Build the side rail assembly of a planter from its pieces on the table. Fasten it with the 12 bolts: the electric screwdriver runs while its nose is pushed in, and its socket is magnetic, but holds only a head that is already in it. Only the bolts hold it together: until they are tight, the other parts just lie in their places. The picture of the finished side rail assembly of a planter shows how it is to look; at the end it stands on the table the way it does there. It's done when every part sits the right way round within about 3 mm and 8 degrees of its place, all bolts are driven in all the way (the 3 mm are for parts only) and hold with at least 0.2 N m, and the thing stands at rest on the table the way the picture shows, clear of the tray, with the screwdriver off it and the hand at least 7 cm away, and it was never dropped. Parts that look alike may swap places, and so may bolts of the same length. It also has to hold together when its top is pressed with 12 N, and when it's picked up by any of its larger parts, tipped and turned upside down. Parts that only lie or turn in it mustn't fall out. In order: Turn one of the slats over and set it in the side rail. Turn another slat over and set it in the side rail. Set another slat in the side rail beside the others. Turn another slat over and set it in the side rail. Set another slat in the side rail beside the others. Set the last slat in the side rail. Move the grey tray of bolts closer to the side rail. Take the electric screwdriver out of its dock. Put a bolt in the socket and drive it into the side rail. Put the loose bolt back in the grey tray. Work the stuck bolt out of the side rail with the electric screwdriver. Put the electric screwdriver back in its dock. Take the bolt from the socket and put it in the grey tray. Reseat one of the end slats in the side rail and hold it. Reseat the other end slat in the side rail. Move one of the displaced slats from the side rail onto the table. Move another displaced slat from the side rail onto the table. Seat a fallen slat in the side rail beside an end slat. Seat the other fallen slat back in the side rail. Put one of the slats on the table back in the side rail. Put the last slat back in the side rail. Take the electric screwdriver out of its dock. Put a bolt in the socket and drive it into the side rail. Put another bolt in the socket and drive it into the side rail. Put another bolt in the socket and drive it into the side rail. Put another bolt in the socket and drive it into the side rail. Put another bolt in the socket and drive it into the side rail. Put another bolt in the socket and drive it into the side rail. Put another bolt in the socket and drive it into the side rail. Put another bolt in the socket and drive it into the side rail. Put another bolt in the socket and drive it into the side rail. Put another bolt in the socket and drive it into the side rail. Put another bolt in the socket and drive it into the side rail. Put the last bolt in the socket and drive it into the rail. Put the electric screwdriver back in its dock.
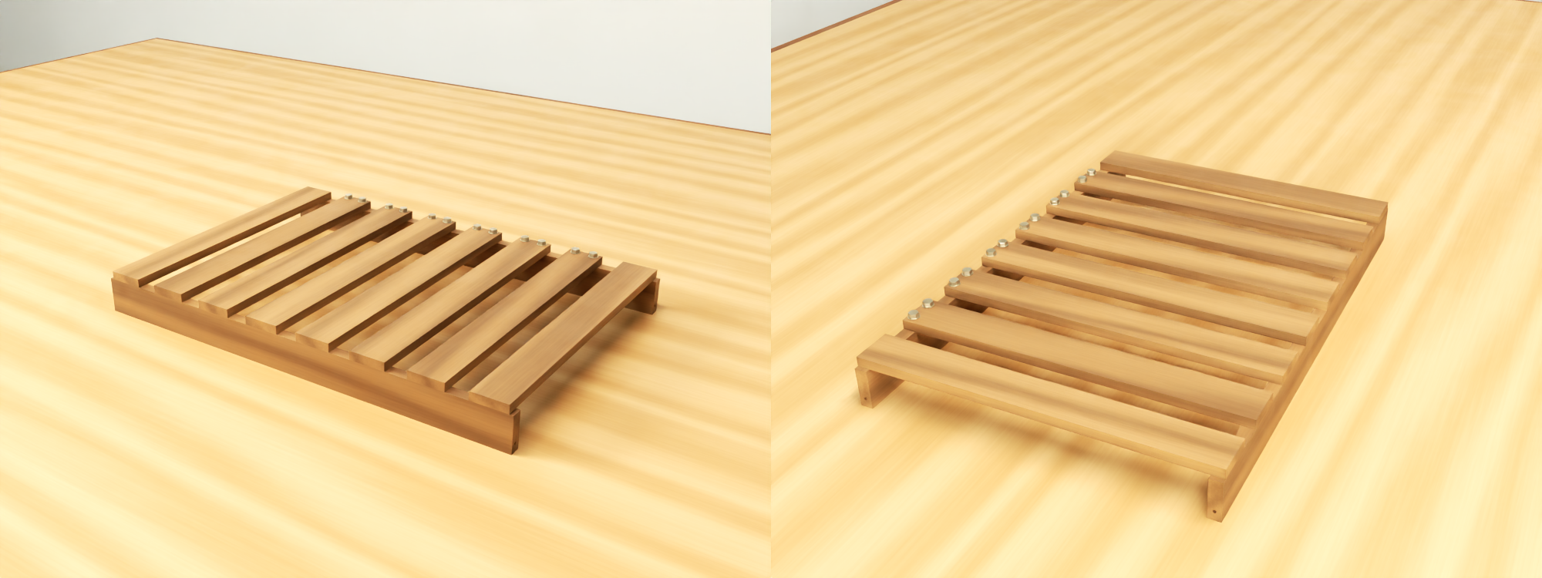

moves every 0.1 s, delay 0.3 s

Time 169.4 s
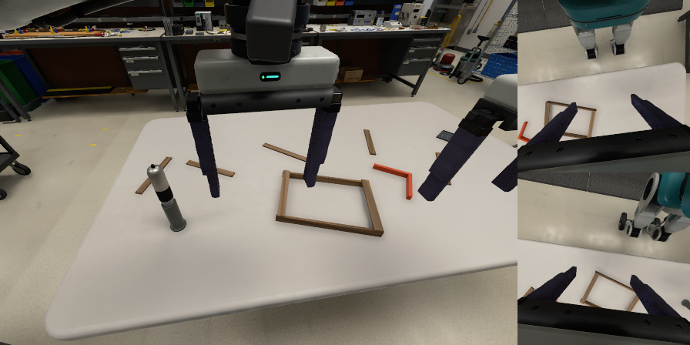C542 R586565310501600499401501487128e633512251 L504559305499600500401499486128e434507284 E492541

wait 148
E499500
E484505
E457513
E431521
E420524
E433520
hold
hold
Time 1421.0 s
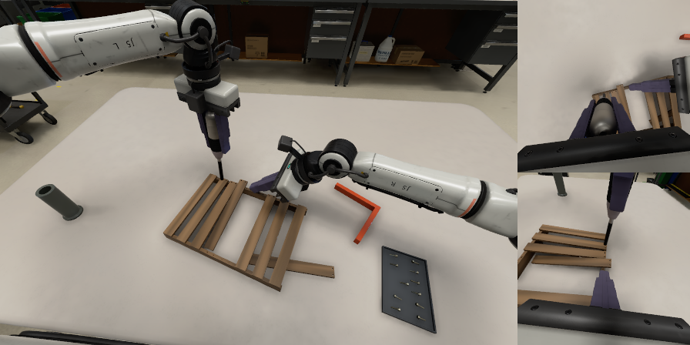C548 R496620340437572529542500591000e598563278 L473591350502600503586500450036e413525303 E506548

hold
hold
hold
hold
hold
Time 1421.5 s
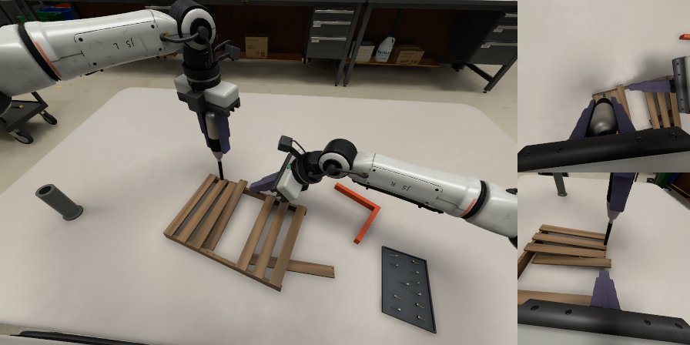C548 R496620340437572529542500591000e598563278 L473591350502600503586500450036e413525303 E506548

hold
hold
hold
hold
hold
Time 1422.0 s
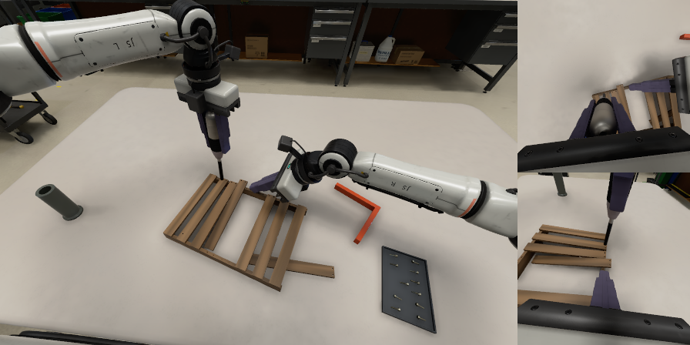C548 R496620340437572529542500591000e598563278 L473591350502600503586500450036e413525303 E506548

hold
hold
hold
hold
hold
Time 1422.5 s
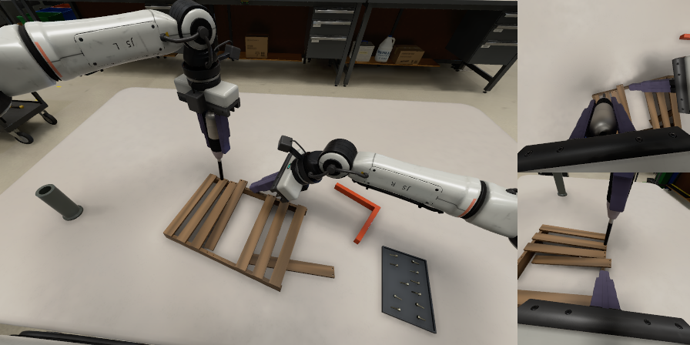C548 R496620340437572529542500591000e598563278 L473591350502600503586500450036e413525303 E506548

hold
hold
hold
hold
hold
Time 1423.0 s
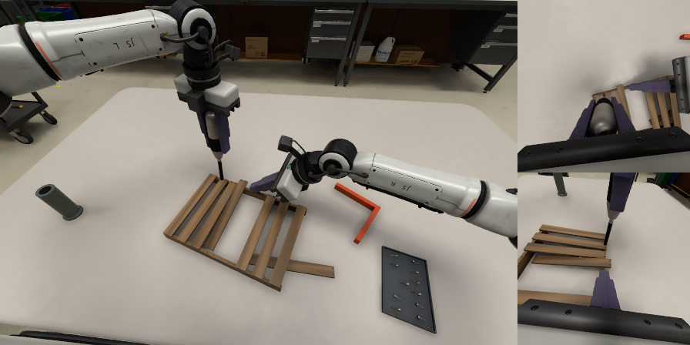C548 R496620340437572529542500591000e598563278 L473591350502600503586500450036e413525303 E506548

hold
hold
hold
hold
hold
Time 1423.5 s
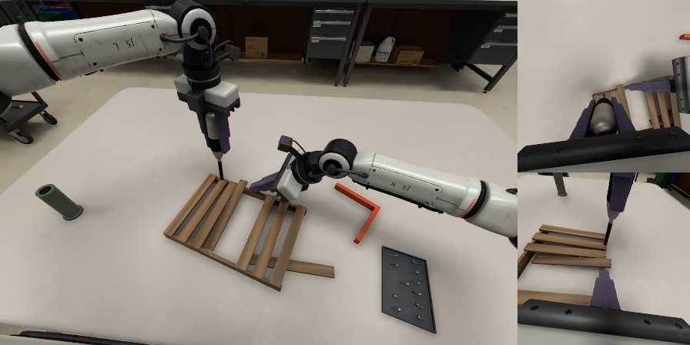C548 R496620340437572529542500591000e598563278 L473591350502600504586500450036e413525303 E506548

hold
hold
hold
hold
hold
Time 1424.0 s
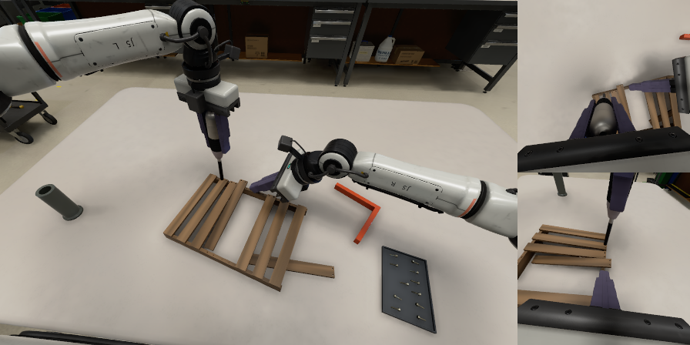C548 R496620340437572529542500591000e598563278 L473591350502600503586500450036e413525303 E506548

hold
hold
hold
hold
hold
